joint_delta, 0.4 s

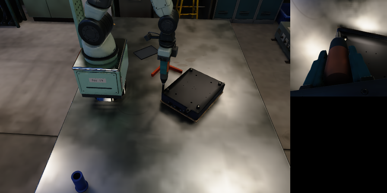R joints 10 16 1 141 0 24 6, 293 -75 215, -1 0 -100, 26 97 0, 37. Camera 266 -872 831, -5 70 -71, 100 7 -1

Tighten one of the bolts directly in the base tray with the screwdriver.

R498504499500498497502463
